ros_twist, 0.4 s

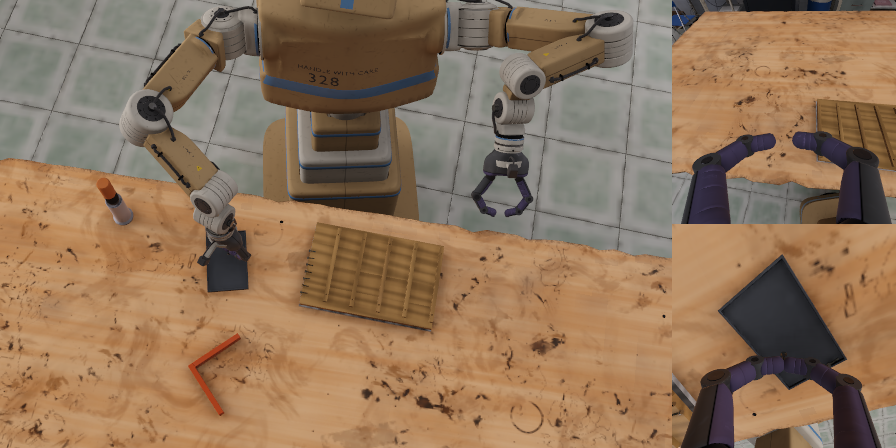R 439 -296 31, 0 4 -100, -59 -81 -3, 0, tips 0 -7 130, 0 6 130. L 458 297 233, 74 -6 -67, -9 -100 0, 17, tips 0 17 130, 0 -16 130. Base. Camera 1052 -116 1742, -37 4 -93, 5 100 2

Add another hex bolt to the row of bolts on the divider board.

right_twist: {linear: {x: -0.010, y: 0.203, z: 0.013}, angular: {x: 0.23, y: 0.06, z: -1.23}}
right_gripper: {position: 0.000}
right_thumb: {thumb_x: 0.000, thumb_y: 0.000, thumb_z: 0.000}
right_index: {index_x: 0.000, index_y: 0.000, index_z: 0.000}
left_twist: {linear: {x: 0.000, y: 0.000, z: 0.000}, angular: {x: 0.00, y: 0.00, z: 0.00}}
left_gripper: {position: 0.017}
left_thumb: {thumb_x: 0.000, thumb_y: 0.000, thumb_z: 0.000}
left_index: {index_x: 0.000, index_y: 0.000, index_z: 0.000}
cmd_vel: {linear: {x: 0.000, y: 0.000}, angular: {z: 0.000}}
